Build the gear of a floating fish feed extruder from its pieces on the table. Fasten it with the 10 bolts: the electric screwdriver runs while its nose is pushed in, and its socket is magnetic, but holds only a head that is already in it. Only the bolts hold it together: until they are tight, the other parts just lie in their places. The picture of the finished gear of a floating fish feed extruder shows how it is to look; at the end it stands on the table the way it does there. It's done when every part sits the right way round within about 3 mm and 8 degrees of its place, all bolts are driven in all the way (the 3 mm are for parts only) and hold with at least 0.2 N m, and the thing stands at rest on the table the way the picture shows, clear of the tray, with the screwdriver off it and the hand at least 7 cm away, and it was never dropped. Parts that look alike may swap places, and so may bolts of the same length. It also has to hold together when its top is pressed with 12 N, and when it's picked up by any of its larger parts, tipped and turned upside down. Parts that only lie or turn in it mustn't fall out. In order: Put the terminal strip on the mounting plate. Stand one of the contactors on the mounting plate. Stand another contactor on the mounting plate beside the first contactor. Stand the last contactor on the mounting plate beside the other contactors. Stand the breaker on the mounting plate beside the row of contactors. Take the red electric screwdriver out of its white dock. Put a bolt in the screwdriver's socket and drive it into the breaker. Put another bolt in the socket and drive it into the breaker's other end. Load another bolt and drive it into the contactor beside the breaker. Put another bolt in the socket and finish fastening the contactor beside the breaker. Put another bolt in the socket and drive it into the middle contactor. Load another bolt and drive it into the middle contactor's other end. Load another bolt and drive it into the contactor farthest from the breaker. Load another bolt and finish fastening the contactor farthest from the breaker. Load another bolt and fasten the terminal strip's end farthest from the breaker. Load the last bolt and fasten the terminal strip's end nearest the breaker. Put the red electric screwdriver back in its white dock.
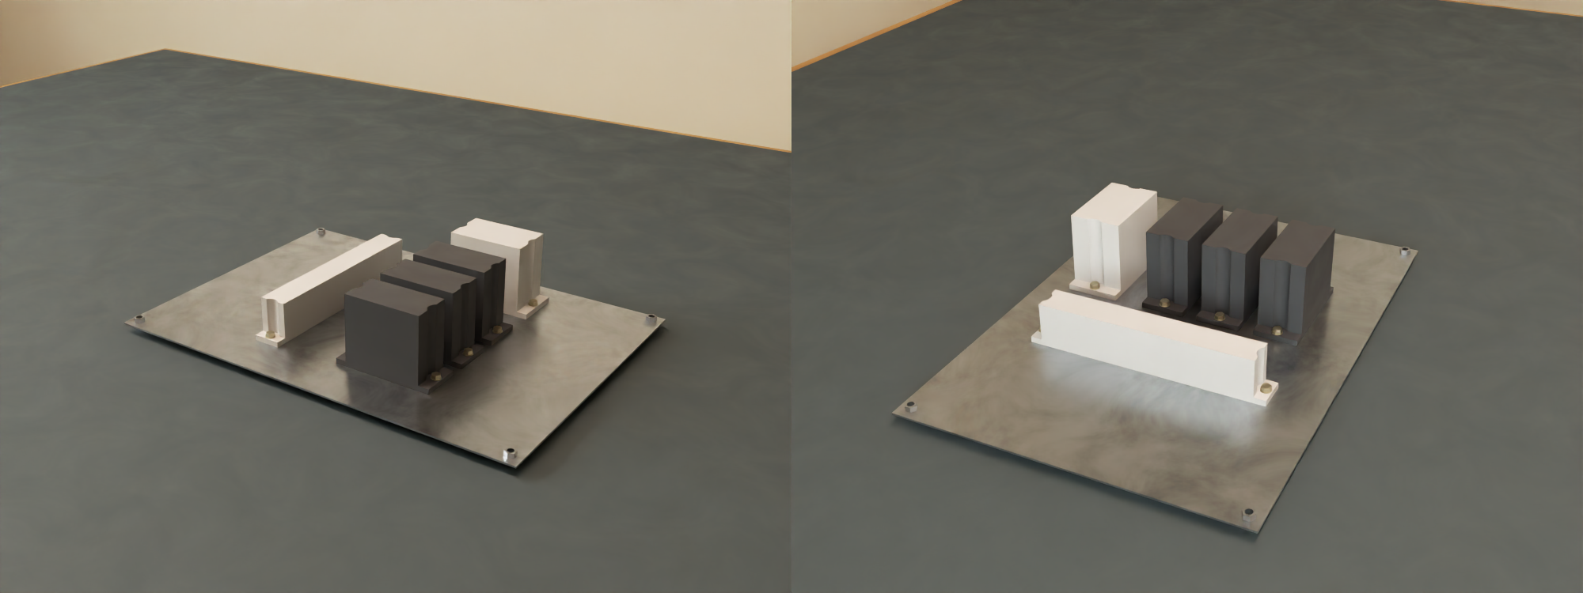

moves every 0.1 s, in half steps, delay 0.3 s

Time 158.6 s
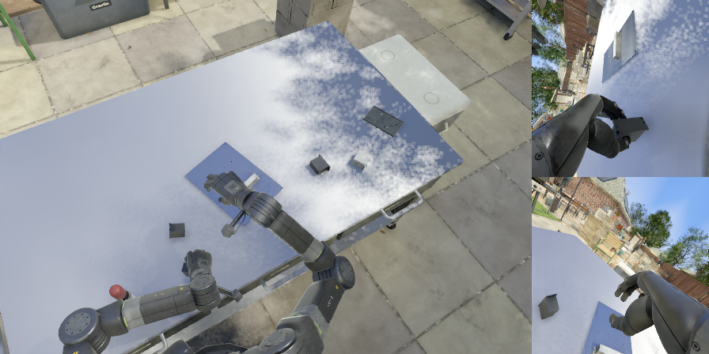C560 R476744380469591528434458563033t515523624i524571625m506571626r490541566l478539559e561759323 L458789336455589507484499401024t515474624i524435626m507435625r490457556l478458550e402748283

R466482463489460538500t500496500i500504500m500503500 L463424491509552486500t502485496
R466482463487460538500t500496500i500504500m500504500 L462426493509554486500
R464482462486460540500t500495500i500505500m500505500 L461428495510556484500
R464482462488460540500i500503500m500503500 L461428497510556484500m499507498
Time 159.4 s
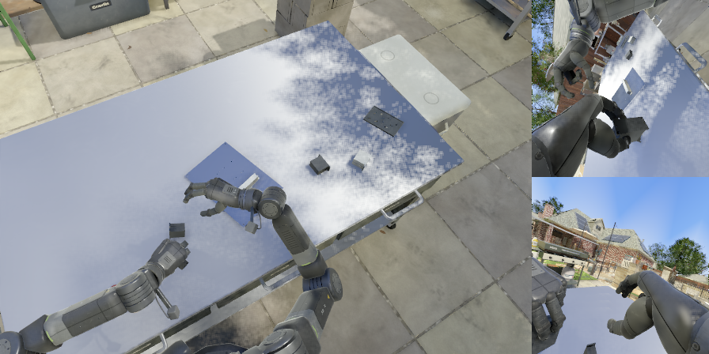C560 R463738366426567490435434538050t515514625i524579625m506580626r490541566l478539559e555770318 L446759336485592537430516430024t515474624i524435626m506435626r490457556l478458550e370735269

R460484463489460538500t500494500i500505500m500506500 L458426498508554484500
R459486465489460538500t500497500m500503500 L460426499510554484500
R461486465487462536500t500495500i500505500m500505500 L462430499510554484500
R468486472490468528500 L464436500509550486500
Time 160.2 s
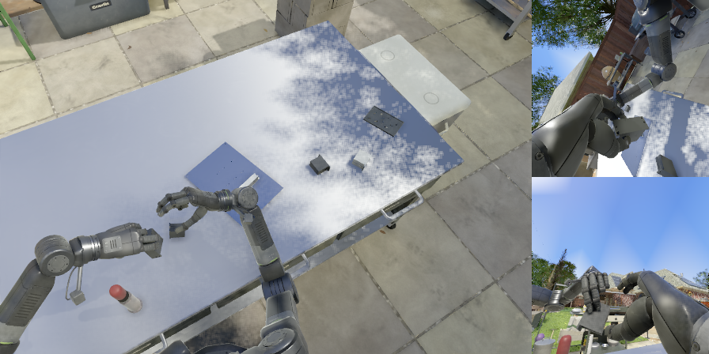C560 R448731353421522442459412522071t515504625i524590625m506590626r490541566l478539559e525780316 L433732337532585542407537496024t515474624i524435625m506435626r490457556l478458550e359730258

Lt500485496
hold
hold
Lt501485496
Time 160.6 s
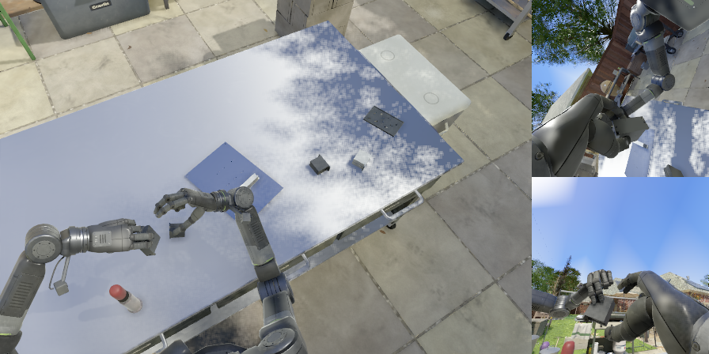C560 R447731351423519439461410522073t515502625i524591625m506591626r490541566l478539559e522781316 L432728337540583539409540507024t515474624i524435625m506435626r490457556l478458550e361730261

Lm500508497
hold
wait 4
Lt502485496
hold
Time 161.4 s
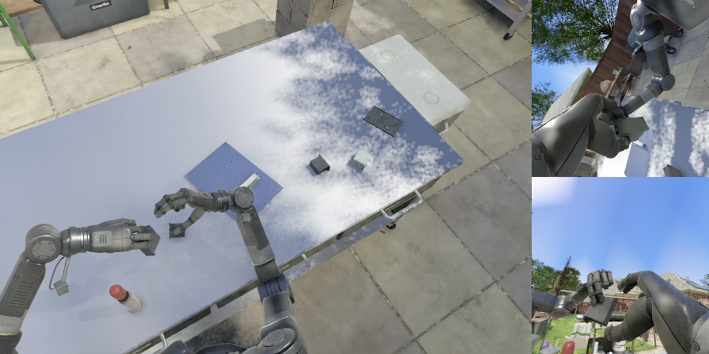C560 R447731351423519440461411522073t515502625i524591625m506591626r490541566l478539559e522781316 L432728337540583539409540507024t514474624i524435625m506435626r490457556l478458550e361730261

hold
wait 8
R493500491500502500500
R479504482497504501500
R466508471496504501500
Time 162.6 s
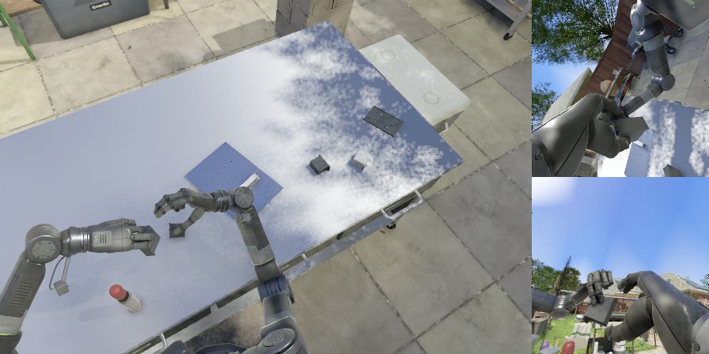C560 R447731351423519440461411522073t515502625i524591625m506591626r490541566l478539559e522781316 L432728337540583539409540507024t515474624i524435625m506435626r490457556l478458550e361730261

R461508467
R461506467497502501500
R464504470
R474504478
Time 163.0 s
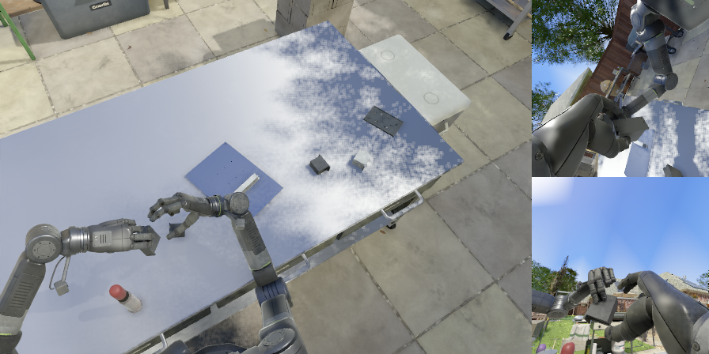C560 R442732348421518441462411524073t515502625i524591625m506591626r490541566l478539559e521783313 L432728337540583539409540507024t515474624i524435625m506435626r490457556l478458550e361730261

L501498498
R498498495
hold
Rt500505500i500494500m500494500
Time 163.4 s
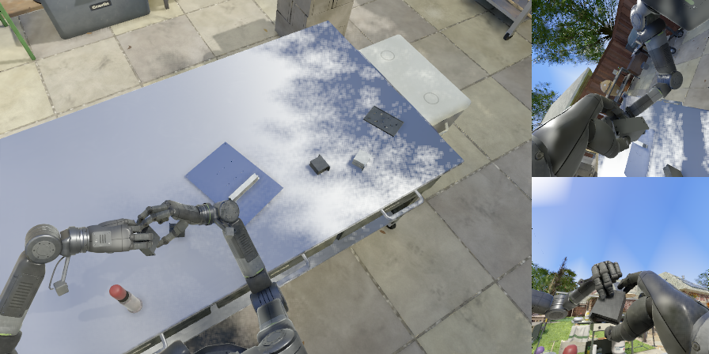C560 R436733343421517441462411525073t515502625i524591625m506591626r490541566l478539559e517785310 L432728337540583539409540507024t515474624i524435625m506435626r490457556l478458550e361730261

Rt500511500i500489500m500488500
Rt500511500i500488500m500488500
Rt500509500i500495500m500495500
Rt500503500i500496500m500497500
Ri499498500m500497499
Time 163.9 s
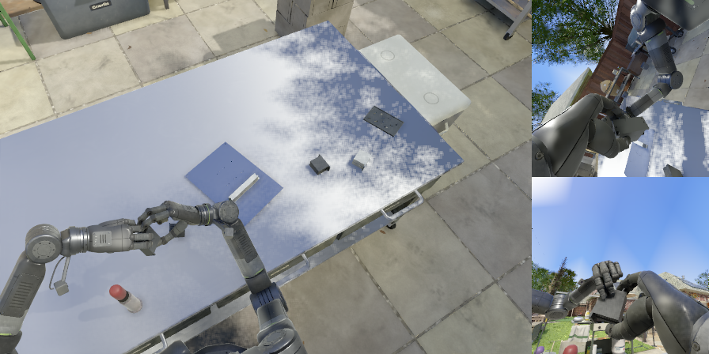C560 R436733343421517441462411525058t515510625i524583626m506582626r490541566l478539559e517785309 L432728337540583539409540507024t515474624i524435625m506435626r490457556l478458550e361730261

Rt501508499i499495499m500494498r500500497l501501498
Rt501515498i499492499m500492498
Rr500500497l501501497
Rt501516498i500491499m500490498r500500497
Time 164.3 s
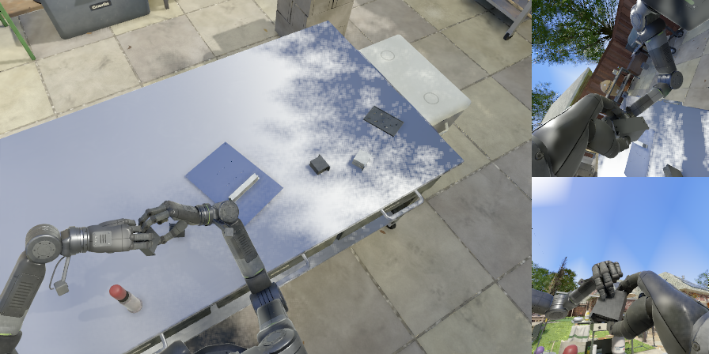C560 R436733343421517441462411525052t515512625i524579626m506579626r490541566l478539559e517785309 L432728337540583539409540507024t515474624i524435625m506435626r490457556l478458550e361730261

Rl500500498
Rt500516498r500500497l500500498
Ri499491499r500500497l500500498
Rl500501498
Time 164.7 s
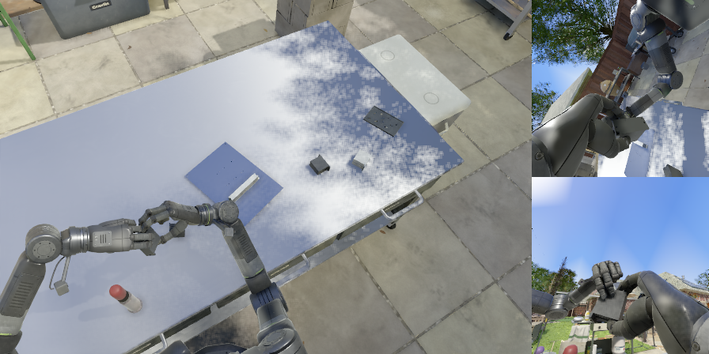C560 R436733343421517441462411525050t515513624i524578625m507578625r490541562l479540556e517785309 L432728337540583539409540507024t515474624i524435625m506435626r490457556l478458550e361730261

Rr500501497l500501498
Rl500501498
Rl500501498
Rr499501499
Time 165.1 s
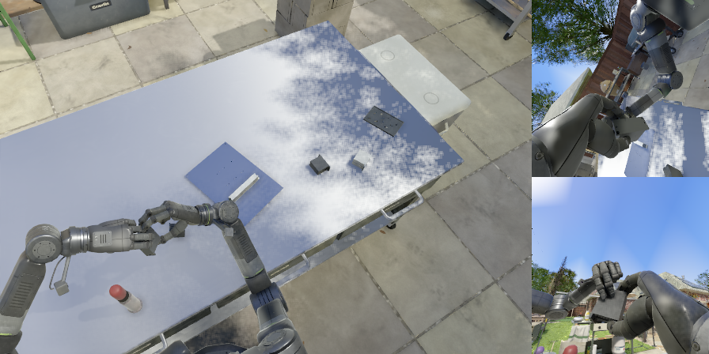C560 R436733343421517441462411526049t515513624i524578625m507578625r491541559l479540553e517785309 L432728337540583539409540507024t515474624i524435625m506435626r490457556l478458550e361730261

Rr499501499
Rr499501499
Rr500501499
Lt501488497i499506499m500507498
Lt500495499i500502499m500503499
Lt500501500i500499500m500499500
Lt500501500
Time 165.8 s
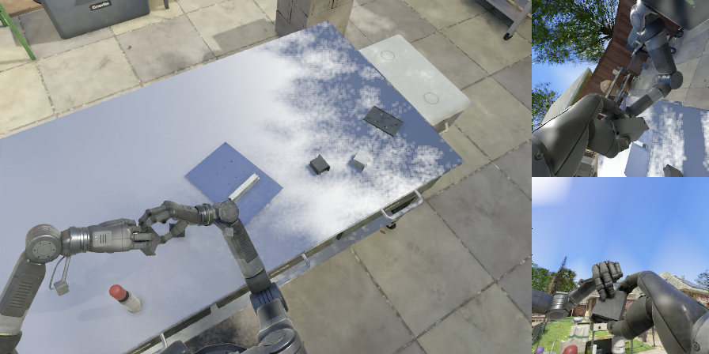C560 R436733343421517441462411526049t515513624i524578625m507578625r490543556l478542551e517785309 L432728337540583539409540507024t515474624i524435625m506435626r490457556l478458550e361730261

Lt500502500i500498500m500498500
Rt501516498 Lt500502500i500498500m500498500
Lt500505500i500495500m500494500r500500501l500500501
Ri499493499 Lt500507500i500493500m500492499r500501504l500502503
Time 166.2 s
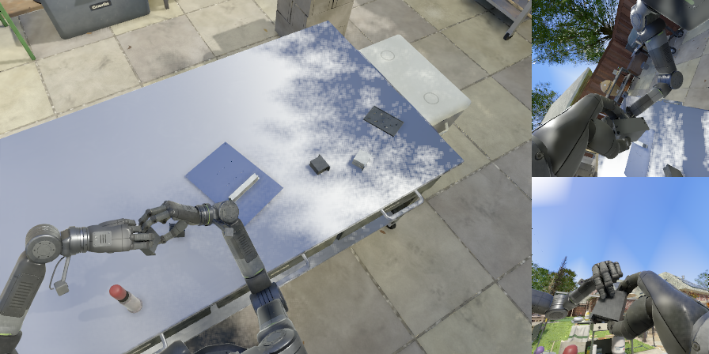C560 R436733343421517441462411525049t514513624i524577625m507578625r490543556l478542551e517785309 L432728337540583539409540507028t515476624i524433625m507433626r490457556l478458550e361730261

Rt502516498m499492498 Lt500504500i500494500l501503504
Li500496500r500502506l500501504
Lr500500504l500501503
Lr500500503
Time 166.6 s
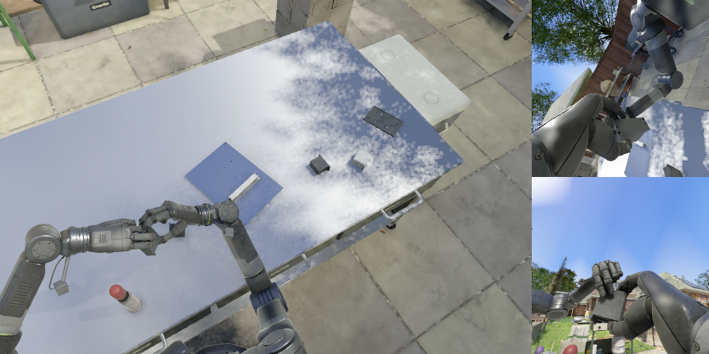C560 R436733343421517441462411525049t514513624i524577625m507578625r490543556l478542551e517785309 L432728337540583539409540507040t514481624i524427625m507426625r490458558l478459553e361730261

L499496497r500500502l500500502
Rt502517498i500492499 L493480489r500500502
R499498497 L483460481r500500502l501500502
L468444470500496500500e478470478
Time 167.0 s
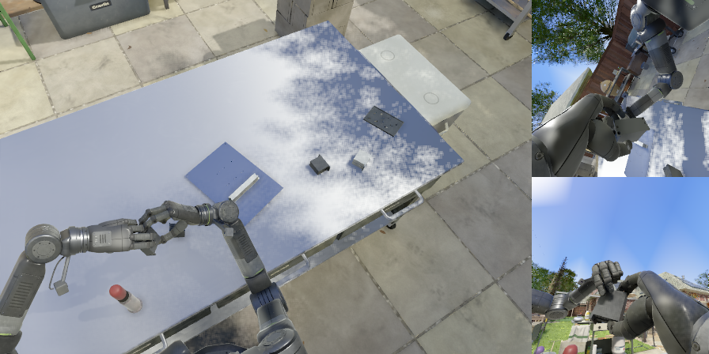C560 R436733343421517441462411525049t514513624i524577625m506578625r490543556l478542551e517785309 L432728337540583539409540507043t514482624i524424625m507424625r490459563l478461556e361730261

L455442465499490497500r500501501l500500502
R503498499501500498500t502516498 L435466460496472494500r500501501
R505500504501502496500 L420502463493456491500l500500501
R514506522508510488500 L411526465491444488500e445514383
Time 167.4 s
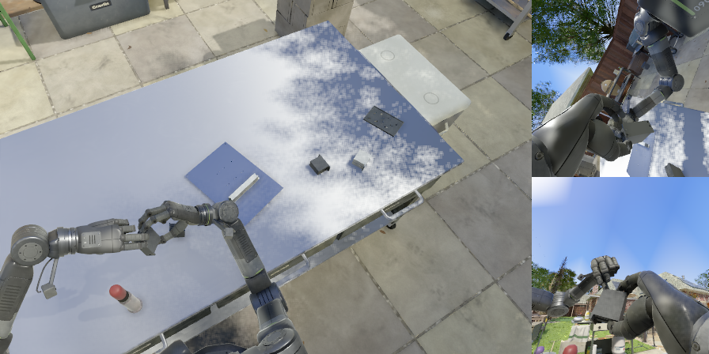C560 R436733343421517441462411525049t514513624i524577625m506578625r490543556l478542551e517785309 L427721333539583540409540505043t514482624i524424625m507424625r490459565l479461558e359727259

R524512540514516477500m500492499 L410532466492442487500
R540522563520524467500 L412534467492442487500
R546528575524528462500 L416530468491442488500
R549532583528532457500t501516498i499493499 L416532468489442488500
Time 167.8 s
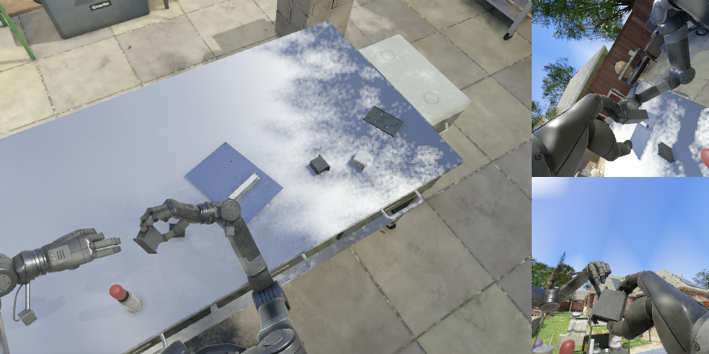C560 R437734346420523445459412524049t515513624i524577625m506578625r490543556l478542551e519784311 L411721327531583547414546476043t514482624i524424625m507424625r490460566l479461560e350727242

R548532582528532457500t501515498 L416532468489442488500e490480395
R548530582528532455500t501514498 L413532470491442488500
R544530581526530456500 L412532472491442488500
R545532584527532454500i500494499m500493498 L411534471491440488500
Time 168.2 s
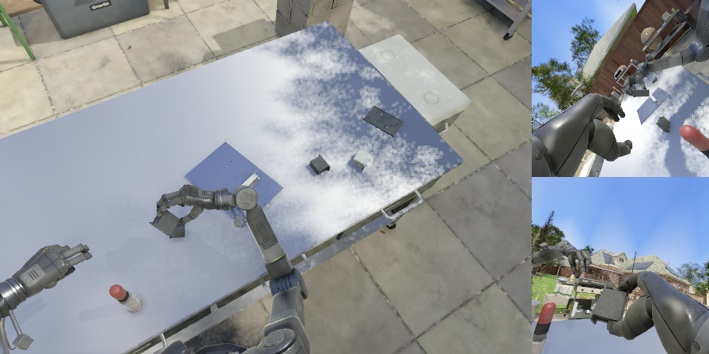C560 R446741362421552467440423520049t515513624i524577625m506578626r490543556l478542551e531778319 L393728321519584551436550442043t514482624i524424625m507424625r490460566l479461560e344728219

R543534583528532457500 L412532472491442488500
R543532583528532455500 L412530472491442488500
R542534580528532455500 L412530472491442488500
R541536582528532455500t501515498 L414530472491442488500
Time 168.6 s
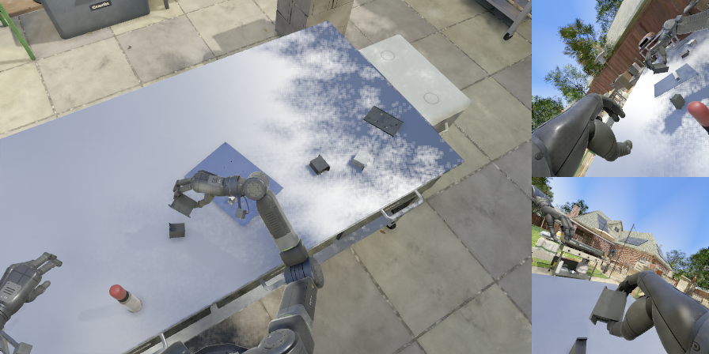C560 R455749379437578494423440522049t515513624i524577625m507577626r490543556l478542551e542769326 L375735315505586551468549419043t514482624i524424625m507424625r490460566l479461560e344724201

R541536582528532457500 L422528475491446488500
R539536582528532457500 L440520479494458492500
R539538582528532455500i499493499 L458514485495472496500
R537542581528532455500t502515498 L480504491498486499500
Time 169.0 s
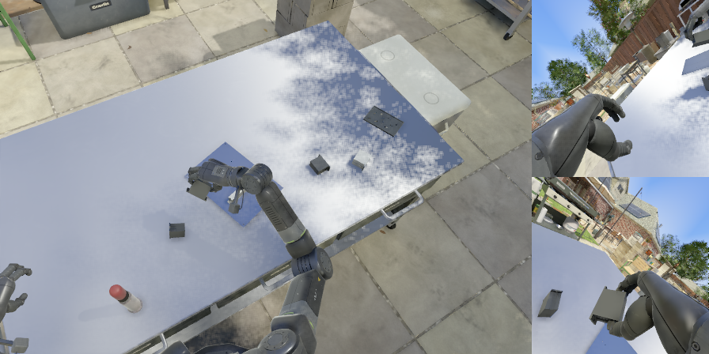C560 R465757397465592520413460531049t515513624i524577625m507578625r490543556l478542551e547761330 L357742309493589545506545411043t514482624i524424625m507424625r490460566l479461560e345722191

R537540583528532455500
R538542585528530455500 L501498498
R540542586528530455500
R540544586528530457500
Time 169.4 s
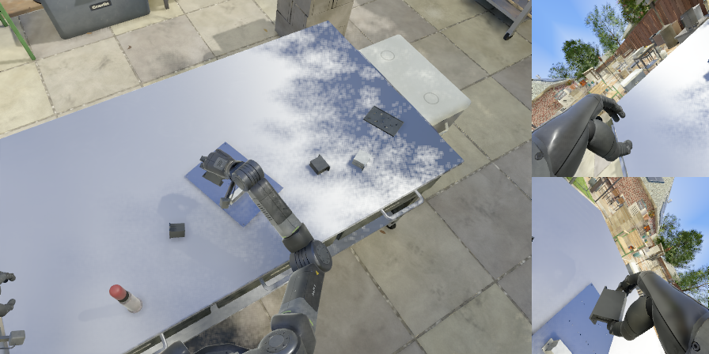C560 R474765414500591541413480544049t515513624i524577625m507578625r490543556l478542551e546756334 L350745307489590541522543412043t514482624i524424625m507424625r490460566l479461560e346722190

R538546585527528461500t500515498
R529554569521522469500
R520566547514514479500
R509570522508506488500
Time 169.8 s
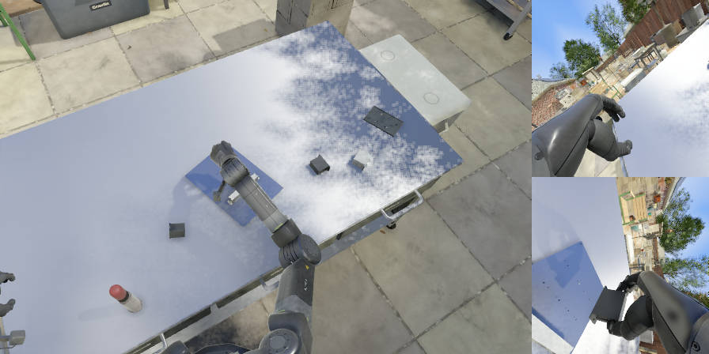C560 R483773432536577553420497560049t516513624i524577625m507578625r490543556l478542551e538755337 L350745307488590541522543412043t514482624i524424625m507424625r490460566l479461560e346722190

R504568508
R499550497
R499530496
R499512497
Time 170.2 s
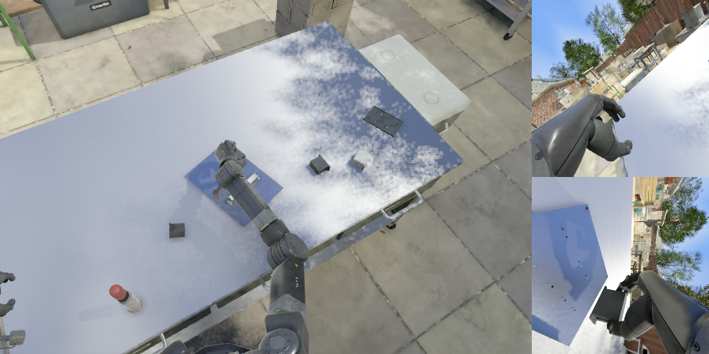C560 R488785441551566555426502567049t515513624i524577625m507578625r490543556l478542551e529756338 L350745307488590541522543412043t514482624i524424625m507424625r490460566l479461560e346722190

R501508498
R501504498
Rt501514498
hold
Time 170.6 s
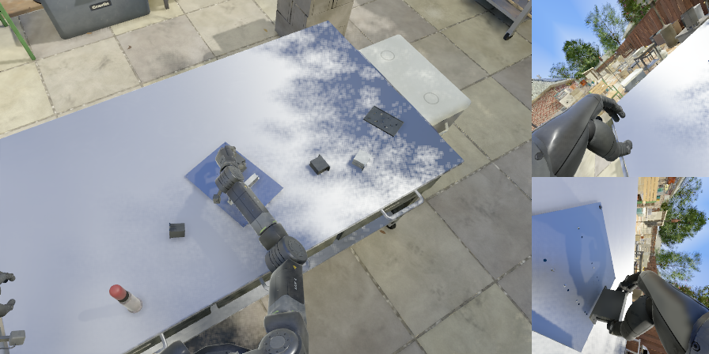C560 R487791441551566555425501567049t515513624i524577625m507578625r490543556l478542551e528758336 L350745307488590541522543412043t514482624i524424625m507424625r490460566l479461560e346722189

hold
hold
Rm499492498
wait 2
Rt500515498
hold
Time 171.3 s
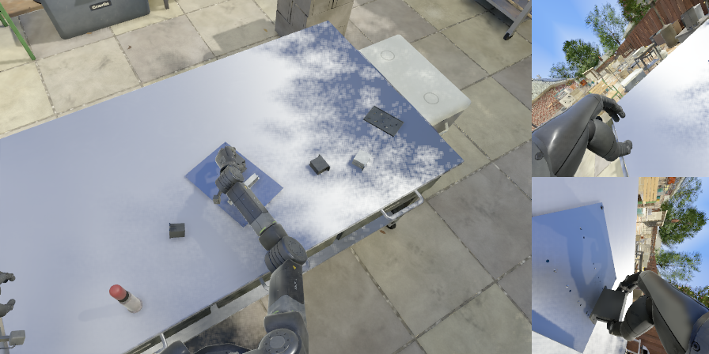C560 R487792441550566555425501567049t515513624i524577625m507578625r490543556l478542551e528759336 L350745307488590541522543412043t514482624i524424625m507424625r490460566l479461560e346722190

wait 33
Rt500515498
hold
hold
hold
hold
hold
hold
hold
hold
R500502500501500503500
R497506501505500504500
R497508501
R498506499504498501500
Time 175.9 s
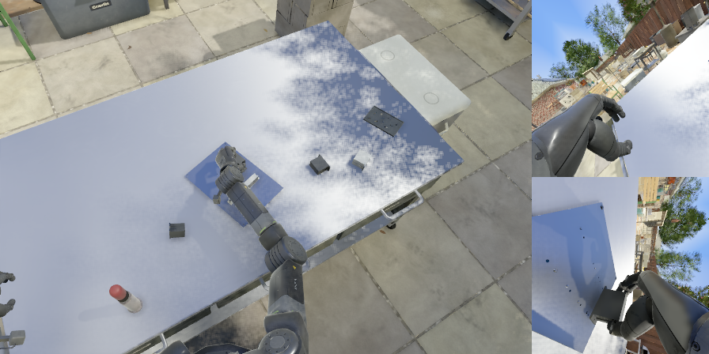C560 R487792441550566555425501567049t515513624i524577625m506578625r490543556l478542551e528759336 L350745307488590541522543412043t514482624i524424625m507424625r490460566l479461560e346722190

R500506500
R503506499
R503504499
R501504498
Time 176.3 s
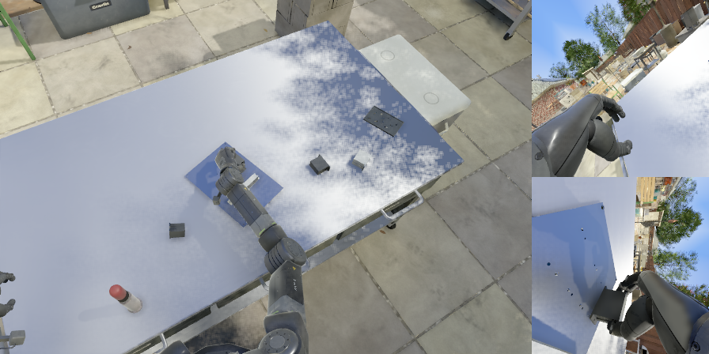C560 R487793441549566557425498566049t515513624i524577625m506578625r490543556l478542551e528760335 L350745307488590541522543412043t514482624i524424625m507424625r490460566l479461560e346722190

R501502498
hold
hold
hold
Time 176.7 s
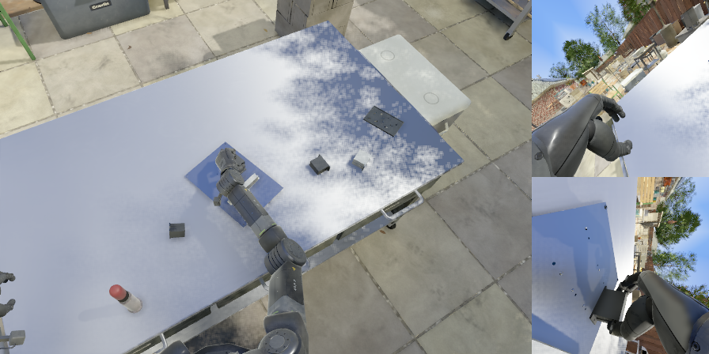C560 R487795441549566557425498566049t514513624i524577625m506577625r490543556l478542551e528760335 L350745307488590541522543412043t514482624i524424625m507424625r490460566l479461560e346722190

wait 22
Rt502515498
hold
hold
hold
hold
hold
hold
hold
hold
hold
Rt502515499
hold
hold
Ri499493499
hold
hold
Rt502516498
hold
hold
hold
hold
hold
hold
hold
Rt502515498
Rt501507500i500497500m500496500
Rt500499500i500501500m500501500
hold
Rt500499500i500502500m500502500
Rt500498500i500502500m500502500
Rt500497500i500503500m500503500
Rt501493500i500508500m500508500r500499502l500499503
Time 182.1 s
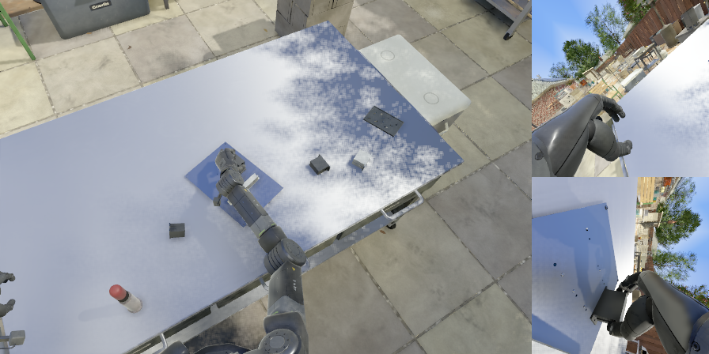C560 R487795441549566557425498566052t514511624i523579625m506579626r490543556l478542551e527760335 L350745307488590541522543412043t514482624i524424625m507424625r490460566l479461560e346722190

Rt501495500r500498506
Ri500505500r500499504l501498506
Rr500499503
R503482499r500498503l500500503
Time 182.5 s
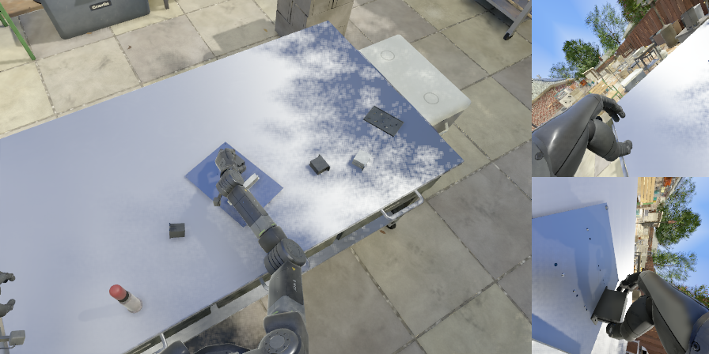C560 R487795441549566557425498566063t514506624i523585625m506585626r490542557l478541553e528760335 L350745307488590541522543412043t514482624i524424625m507424625r490460566l479461560e346722190

R503458499t500501500r500498503l500500502
R501438498r500499503l500500502
R501434498
R501450498
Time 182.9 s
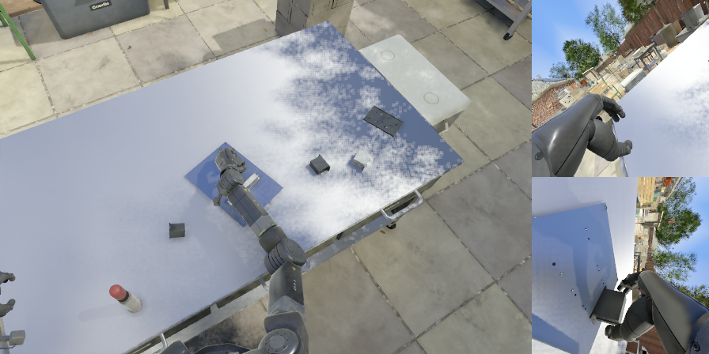C560 R487793441549566557425498566068t515505624i523587625m506588626r490540563l479540558e528760335 L350745307488590541522543412043t514482624i524424625m507424625r490460566l479461560e346722190

R503474499r500501501
Rr500501501
Rr500501501
hold
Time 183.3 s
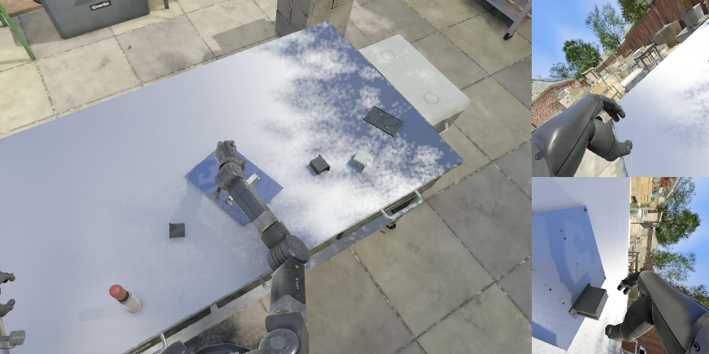C560 R486783441549566558425498566067t515506624i523587625m506588626r490539565l479539559e530757337 L350745307488590541522543412043t514482624i524424625m507424625r490460566l479461560e346722190

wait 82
R501490492499500502500
R499474478497500508500
R497456461492498516500
R495444441490496524500
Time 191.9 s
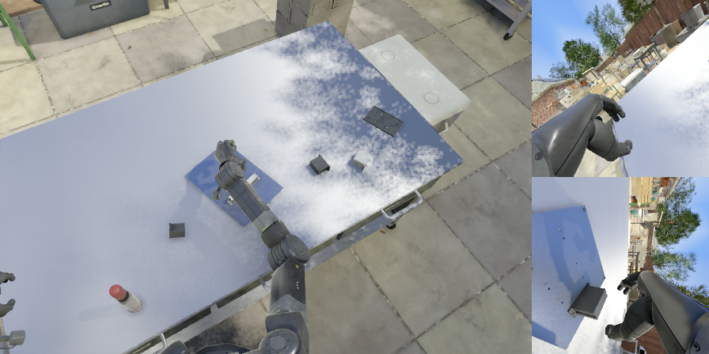C560 R487783441549566557425498566067t515506624i523587625m506588626r490540566l479539559e530757337 L350745307488590541522543412043t514482624i524424625m507424625r490460566l479461560e346722190

R494438426488494530500
R492438414486494533500
R491440410484494535500
R490442408483494536500
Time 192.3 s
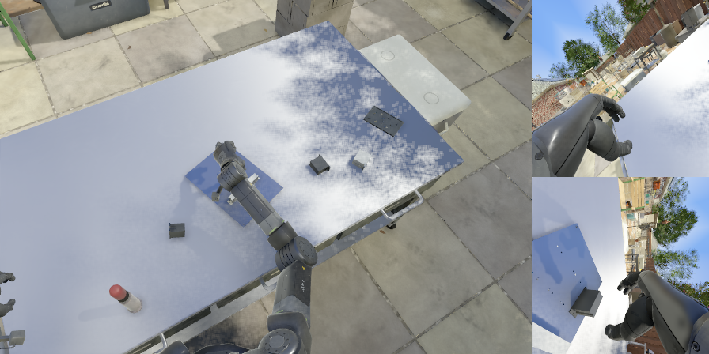C560 R485774432540574555424492565067t515506624i523587625m506588626r490540566l479539559e535757336 L350745307488590541522543412043t514482624i524424625m507424625r490460566l479461560e346722189

R489444409483496536500
R489444409483496536500
R489442409483494536500
R489444409483494536500e534502480
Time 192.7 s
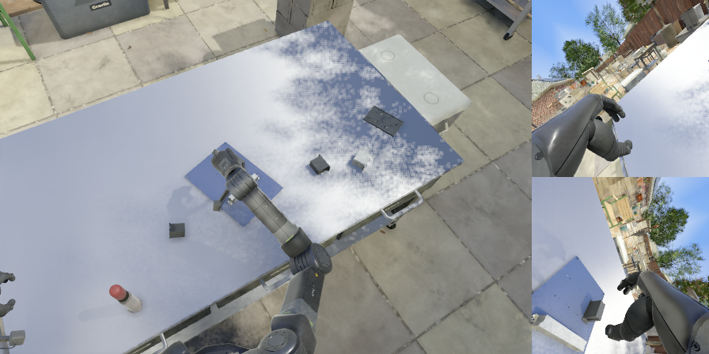C560 R483763415518586549425480563067t515506624i523588625m506588626r490540566l479539559e546759332 L350745307488590541522543412043t514482624i524424625m507424625r490460566l479461560e346722190

R489446409483494536500
R489448411483494536500
R492452421484494533500
R491460433486496527500
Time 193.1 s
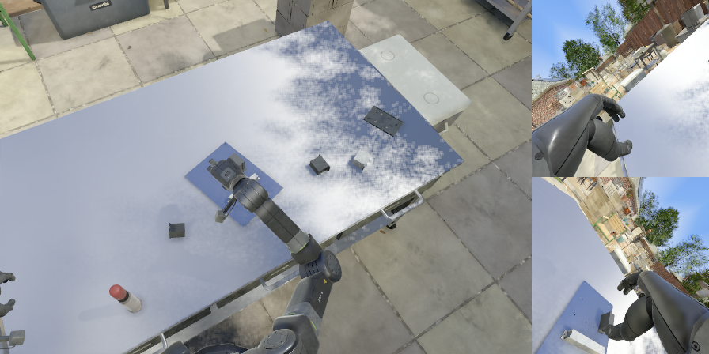C560 R479753397495592540429469563067t515506624i523588625m506588626r490540566l479539559e553760328 L350744307488590541522543412043t514482624i524424625m507424625r490460566l479461560e346722190

R494470451491496520500
R497484473
hold
hold
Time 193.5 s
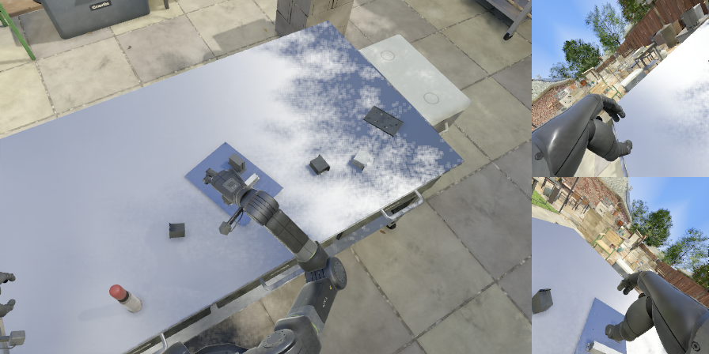C560 R477745382475592531434460564067t515506624i523588625m506588626r490540566l479539559e557762324 L350745307488590541522543412043t514482624i524424625m507424625r490460566l479461560e346722190

hold
hold
hold
B500497500
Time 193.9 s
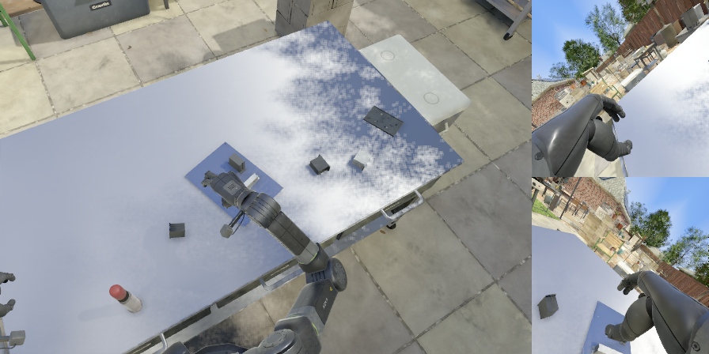C560 R476743380472591530435459564067t515506624i523588625m506588626r490540566l479539559e557762323 L350745307488590541522543412043t514482624i524424625m507424625r490460566l479461560e346722190

B500490500
R504500501499500502500 B500481500
B500472500
B500462501
B500455501
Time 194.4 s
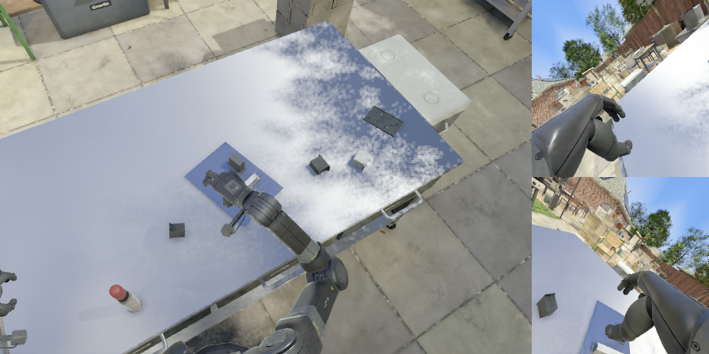C560 R478743381472591530434459564067t515506624i523588625m506588626r490540566l479539559e559762324 L351745308489590541522543412043t514482624i524424625m507424625r490460566l479461560e347722190

B500448501
B500443500
B500438500
B500434501
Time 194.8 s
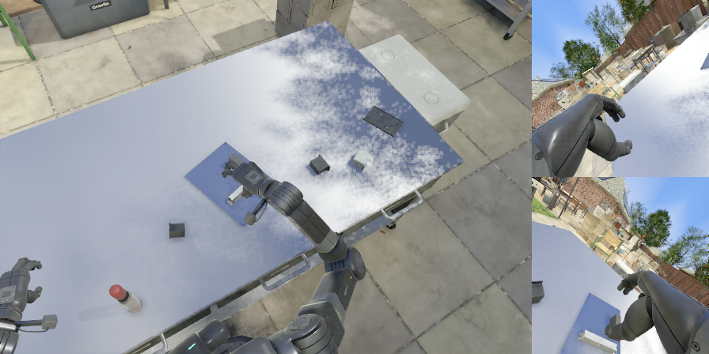C560 R493744390471591529435459564067t515506624i523588625m506588626r490540566l479539559e572763332 L367744316488590541522543412043t514482624i524424625m507424625r490460566l479461560e360722198

B500433501
B500431501
B500433500
B500435501
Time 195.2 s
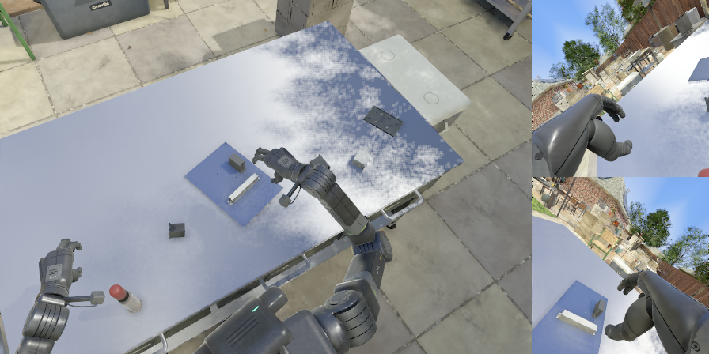C560 R516743403471591529435459563067t515506624i523588625m506588626r490540566l479539559e594763345 L390745329488590541523543412043t514482624i524424625m507424625r490460566l479461560e383722211

B500439501
B500442501
B500446500
B500454500
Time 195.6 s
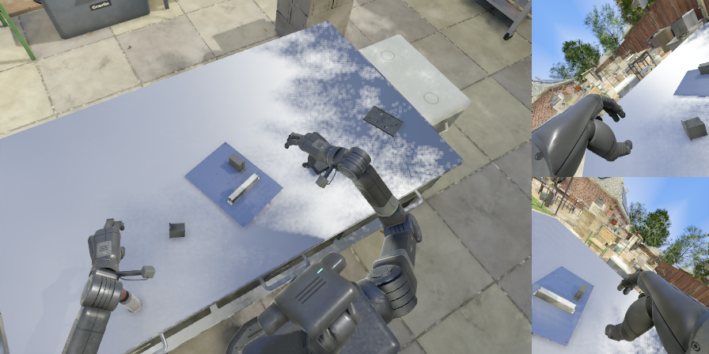C560 R541744418471591529435459563067t515506624i523588625m506588626r490540566l479539559e619763360 L415744344488590541523543412043t514482624i524424625m507424625r490460566l479461560e409722225

B500461500
B500469500
B500478500
B500488500
